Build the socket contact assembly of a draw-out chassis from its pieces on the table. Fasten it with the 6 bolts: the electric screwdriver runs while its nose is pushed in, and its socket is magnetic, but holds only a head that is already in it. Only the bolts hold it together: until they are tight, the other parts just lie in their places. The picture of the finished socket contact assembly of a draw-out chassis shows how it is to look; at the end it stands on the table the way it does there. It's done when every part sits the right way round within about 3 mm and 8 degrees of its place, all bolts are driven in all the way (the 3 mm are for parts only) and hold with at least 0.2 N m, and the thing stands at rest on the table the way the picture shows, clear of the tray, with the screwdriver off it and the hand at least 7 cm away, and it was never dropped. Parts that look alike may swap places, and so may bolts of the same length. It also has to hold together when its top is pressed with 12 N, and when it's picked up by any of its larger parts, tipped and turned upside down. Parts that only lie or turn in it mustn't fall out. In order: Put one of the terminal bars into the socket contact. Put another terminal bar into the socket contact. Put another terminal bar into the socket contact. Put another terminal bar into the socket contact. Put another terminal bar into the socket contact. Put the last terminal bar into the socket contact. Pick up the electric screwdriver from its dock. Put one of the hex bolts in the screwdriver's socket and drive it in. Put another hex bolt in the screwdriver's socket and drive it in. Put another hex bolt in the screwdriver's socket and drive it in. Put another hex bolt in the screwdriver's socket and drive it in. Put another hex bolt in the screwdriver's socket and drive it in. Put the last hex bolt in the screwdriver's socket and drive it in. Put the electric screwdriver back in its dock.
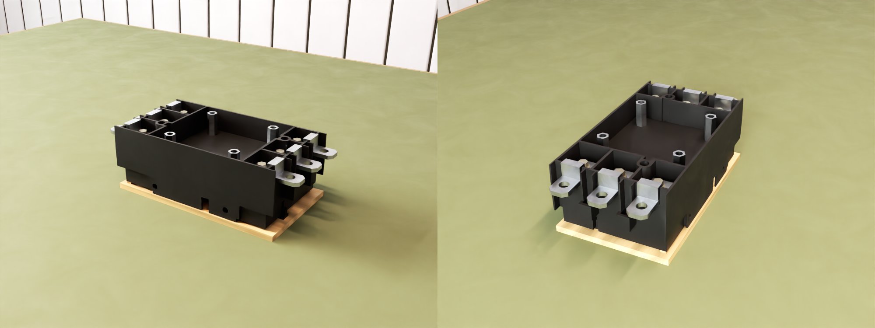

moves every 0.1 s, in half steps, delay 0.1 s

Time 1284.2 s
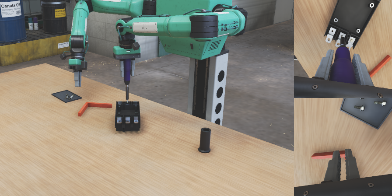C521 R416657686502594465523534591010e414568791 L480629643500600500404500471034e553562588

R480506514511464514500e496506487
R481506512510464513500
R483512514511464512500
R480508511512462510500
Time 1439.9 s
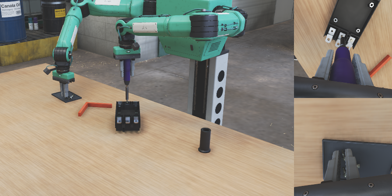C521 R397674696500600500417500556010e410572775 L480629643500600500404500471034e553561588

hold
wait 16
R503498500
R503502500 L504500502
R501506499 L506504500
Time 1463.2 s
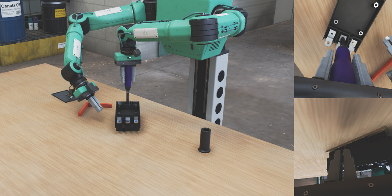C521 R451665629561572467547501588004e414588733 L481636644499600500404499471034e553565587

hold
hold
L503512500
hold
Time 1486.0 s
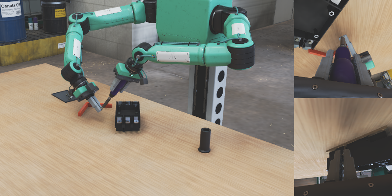C521 R451665629561572467547501588004e414588733 L469637619448581527420465451034e586584577

L498502504
L499500501
hold
L503496500
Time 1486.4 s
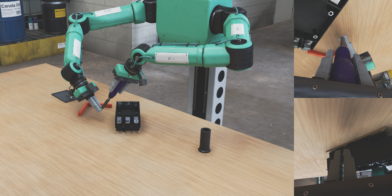C521 R451665629561572467547501588004e414588733 L468638620448581527420465451034e585585577

L506498503
L506498506
L501496507
L497494506
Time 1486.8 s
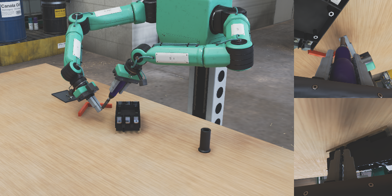C521 R451665629561572467547501588004e414588733 L468638620448581526420465451034e585585577

L496494501
L499498499
hold
L503500500
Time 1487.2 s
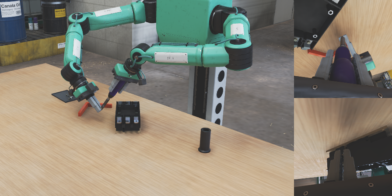C521 R451665629561572467547501588004e414588733 L467638620449582527420465451034e584585577

L504498502499498501500
hold
L501494501497504503500
L500494500483526508500
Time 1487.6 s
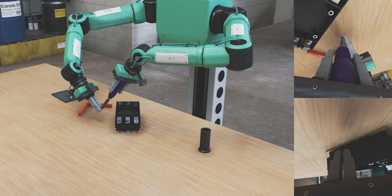C521 R451665629561572467547501588004e414588733 L468638620448581526421465451034e585585577

L501496501469548516500
L501496501461558520500e496494498
L501496501460562522500
L499494501461562520500
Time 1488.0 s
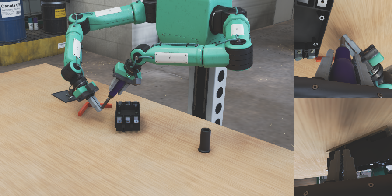C521 R451665629561572467547501588003e414588734 L467638620448581526415451482034e584585577

L499492501460562522500
L500494503460562522500e494496503
L501496504464556520500
L501496501484526510500
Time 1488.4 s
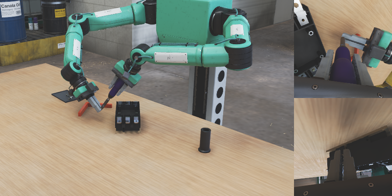C521 R451665629561572467547501588004e414588734 L467638620448581526427441535034e584584577

L503500503504496499500
L500496500510488496500
L501496501504494499500
hold
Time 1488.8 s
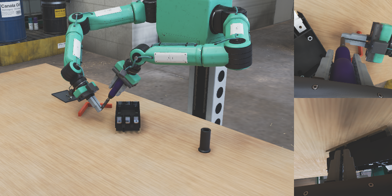C521 R451665629561572467547501588003e414588733 L467638620448581527431441543034e584584577

hold
hold
hold
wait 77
R501498501500500500515
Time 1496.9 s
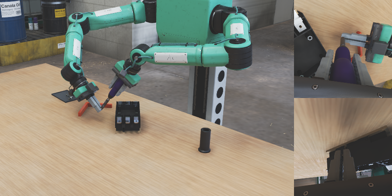C521 R451665629561572467547501588003e414588733 L467638620448581527431441542034e584584577

R501498501500500500512
hold
hold
hold
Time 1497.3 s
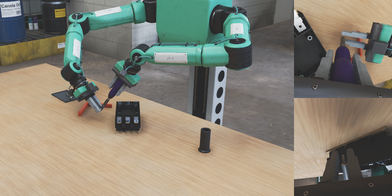C521 R451665629561572467547501588015e414588733 L467638620448581527431441542034e584584577

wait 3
R498494504 L506490500
R490482510 L511480497
R478472521498496504495 L520466498502496496500
R465468536495490513500 L525458503502488487500
R455474548494482520500 L529454511502482479500e492454497
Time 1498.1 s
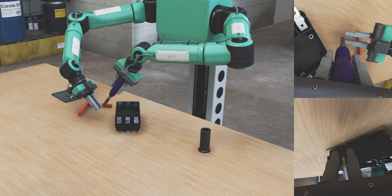C521 R448662631561572468546501589010e413586736 L469635620448581527430442541034e586582577

R452484557492476524500e489474538 L531458518503476475500
R452494560492474527500 L533464523502474473500
R453494558491474528500 L532468528502472473500
R458506560492472527500 L533478535501472475500
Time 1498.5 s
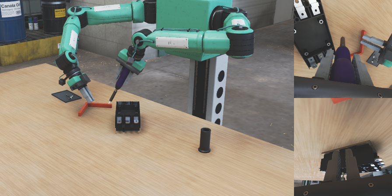C521 R438658642553580472531513594010e411580745 L475627622459589521416454528034e584572577

R459504556494470525500 L529478536499472476500
R458504557495470527500 L527480537498472474500
R460506557497472525500e497482528 L526484536498472474500
R463506557498470524500 L527488537498470477500
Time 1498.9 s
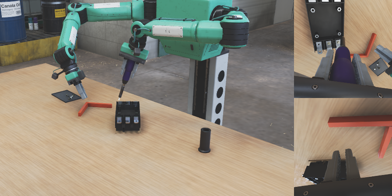C521 R429660654542588477507522597010e409577754 L481623629473595513405471509034e578564578

R463504557498468524500 L527492537496470479500
R462502556499468525500 L526494539495470477500
R463506557501470524500 L526502539493472479500
R462506556502468523500 L522508534492472480500
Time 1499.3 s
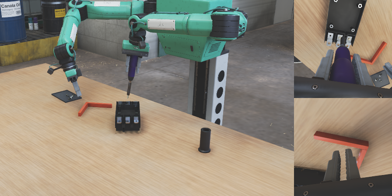C521 R421661666530594484481523596010e409574761 L486622637487599506401488488034e569559581

R462508556502468523500e501488524 L515518524493476484500
R465510556504468521500 L508526517496482487500
R468512556505468520500 L505526509
R469516557505466520500 L504522504499496499500
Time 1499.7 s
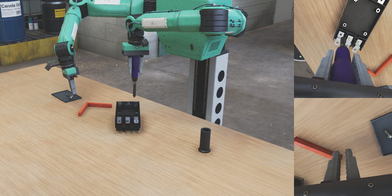C521 R412663678517598490457517589010e410571768 L488625643499600500404499472034e561556585

R468518556505466520500
R468522553507470519500 L504498502500500500500
R472528546507474516500
R479530533505482511500e500504500
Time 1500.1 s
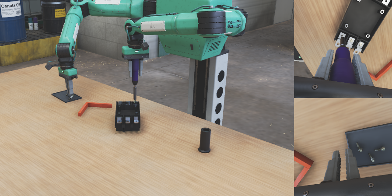C521 R405668689505600497435506576010e410572775 L489629644500600499405500470034e560558585

R488528517503492506500
R496520504
hold
hold
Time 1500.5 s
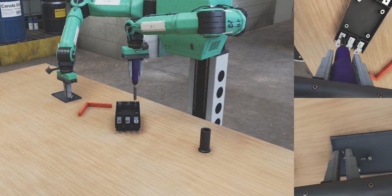C521 R402674694501600500429501570010e410573775 L489629643500600500405500470034e560558585

R503496500
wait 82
R503498500
R503502500 L504502502
R501508501500498500500 L504508502
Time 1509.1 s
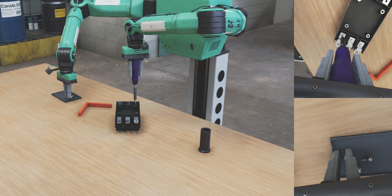C521 R402674693501600499429501570010e410573775 L489629644500600500405500470034e560558585

R500510500 L506510500
R501510499 L506510500
R503510500 L506508500
R503508500 L504506502
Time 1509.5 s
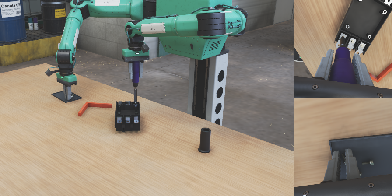C521 R401677693501600499428501570010e410574774 L489631644500600500405500470034e560559585

R501504501 L503502503
R501500501501500501490
R501500501 L501500501
L499500499
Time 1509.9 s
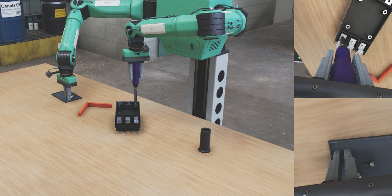C521 R401678694500600500428500570004e410575773 L489632644500600499405500470034e559560585

hold
L502502496
L504498496
R503498500 L506496497
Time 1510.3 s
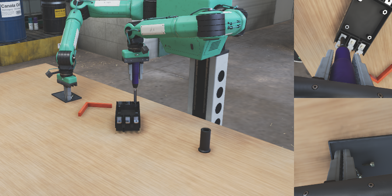C521 R401678694500600500428500570003e410575773 L489632643500600500405500470034e559560585

R501492501 L506496500
R501484501 L507496502
R503474500 L506496503
R504470502 L504496504
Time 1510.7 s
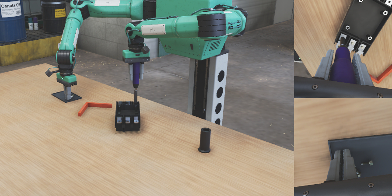C521 R401676694500600500428500570004e410574774 L490632643500600500405500470034e560560585

R504478502 L501498504
hold
hold
hold
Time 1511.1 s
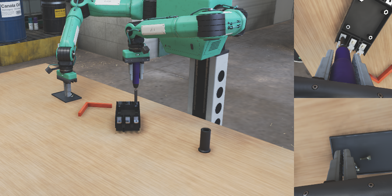C521 R401673694500600500428500570004e410573775 L490632644500600499405500470034e559560585

L503498500
hold
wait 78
R504494499
R507484493499502499500 L501500501
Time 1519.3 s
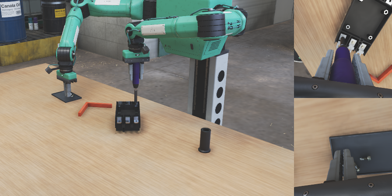C521 R401673694500600500428500570004e410573775 L489633644500600500405500470034e559560585

R513474485497508497500 L501502501
R523470469495516491500 L501504501
R534472457495524486500e496494473 L503504503
R539478451495530483500 L503502503
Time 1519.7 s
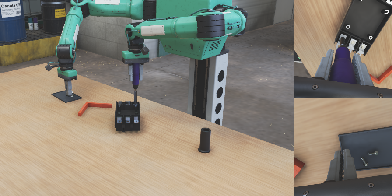C521 R404668689504600497434505575004e410572775 L489634644500600499405500470034e559561585

R542482449493532481500 L503500503
R545488449495532480500 L500500503
R545490446495532480500 L500498500
R544494447498532480500 L500500497
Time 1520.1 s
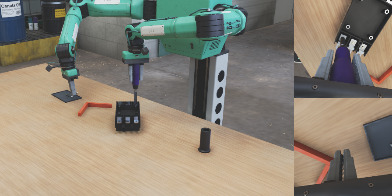C521 R413666679517598492455515588004e410572769 L489634644500600499405500470034e558561585

R545496446498532480500e498510460 L502500496
R545498446498530480500 L504500496
R547500444498530477500 L506500497
R544500444499532476500 L507500499
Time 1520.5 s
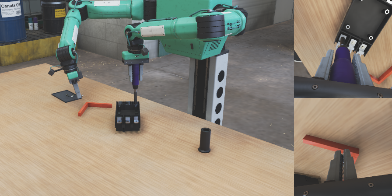C521 R422665667528595485478521595004e409574762 L489634644500600500404500470034e559561585

R544498444501530477500 L507502502
R544496444503530477500e504514455 L506502503
R545494443505530476500 L504502504
R545496446505528476500 L504500502
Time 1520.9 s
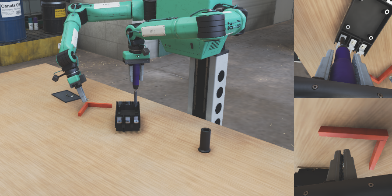C521 R430665655540589479504521598004e410578754 L490634644499600499405499470034e559561585

R549498447503528475500 L503500500
R548496446503528475500 L501500499
R545498446506528475500e508522456
R545500446509526475500
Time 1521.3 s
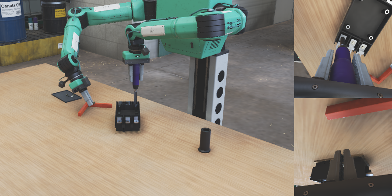C521 R440665644551581473527515595004e411583746 L489634644500600500405500470034e559561585

R542498446508524476500
R539496451506520478500
R531496460505516482500
R525496471504510490500
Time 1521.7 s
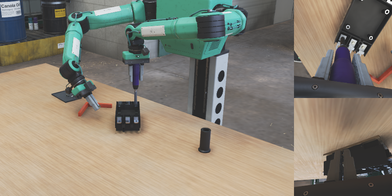C521 R448665633560574469544503590004e413588737 L489634644500600500405500470034e559561585

R519496479502504496500
hold
R504498499
hold
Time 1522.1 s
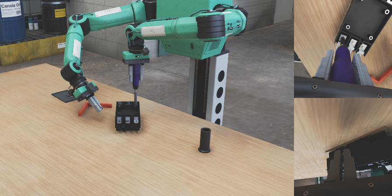C521 R451665629561572468546500589004e414589734 L489634644500600500405500470034e559561585

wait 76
L503502500
L503506500
L504512499
L504512499
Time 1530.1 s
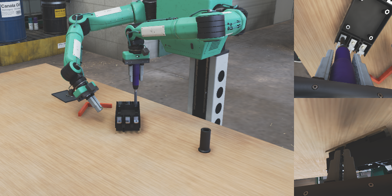C521 R451665630561572468546500589004e414589734 L489634644500600500405500470034e559561585

L504512499
L503510500
hold
hold
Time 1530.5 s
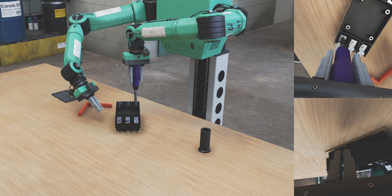C521 R451665630561572468546500589004e414589734 L489635644499600500405499470034e559562585

L503510500
L503510500
L503510500
L503512500
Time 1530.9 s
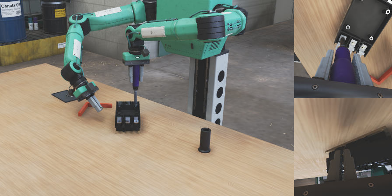C521 R451665630561572468546500589004e414589734 L489635644500600500405499470034e559562585

hold
hold
hold
L503512500
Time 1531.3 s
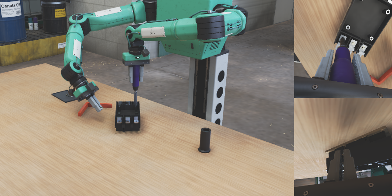C521 R451665630561572468546500589004e414589734 L489636644500600500405500470034e559562585

hold
hold
L504512502
hold
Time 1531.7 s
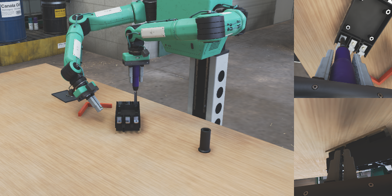C521 R451665630561572468546500589004e414589734 L489636644500600500405500470034e559562585

L506512500
L503512500
L503512500
hold
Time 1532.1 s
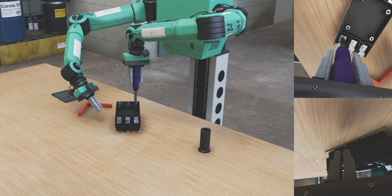C521 R451665630561572468546500589004e414589734 L489636644499600500405499470034e559562585

L503512500
hold
hold
hold
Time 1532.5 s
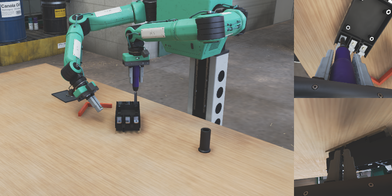C521 R451665630561572468546500589004e414589734 L489636644500600500405500470034e559563585

hold
hold
hold
hold
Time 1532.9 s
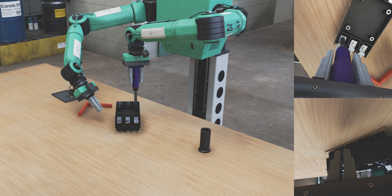C521 R451665630561572468546500589004e414589734 L489636644500600500405500470034e559563585

hold
hold
hold
hold
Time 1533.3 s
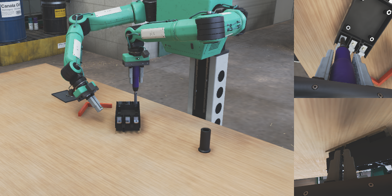C521 R451665630561572468546500589004e414589734 L489637644500600500405500470034e559563585

hold
hold
hold
hold
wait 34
